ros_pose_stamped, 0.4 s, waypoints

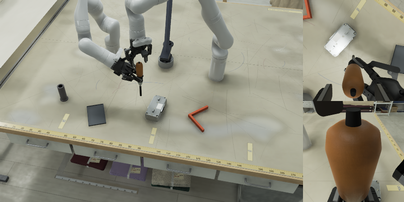R 400 -79 225, 0 85 -53, 100 0 0, 30. L 400 -70 334, 1 1 -100, 58 -82 0, 62. Camera 1592 259 1328, -68 -15 -72, -21 98 -1
right_pose: {position: {x: 0.3999, y: -0.0789, z: 0.2254}, orientation: {x: -0.619, y: -0.618, z: -0.342, w: 0.344}}
right_gripper: {position: 0.0300}
left_pose: {position: {x: 0.4004, y: -0.0702, z: 0.3343}, orientation: {x: -0.953, y: -0.302, z: -0.006, w: 0.004}}
left_gripper: {position: 0.0621}

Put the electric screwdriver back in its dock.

right_pose: {position: {x: 0.4008, y: -0.0996, z: 0.2276}, orientation: {x: -0.617, y: -0.622, z: -0.341, w: 0.341}}
right_gripper: {position: 0.0000}
left_pose: {position: {x: 0.3994, y: -0.0715, z: 0.3714}, orientation: {x: -0.952, y: -0.305, z: -0.006, w: 0.003}}
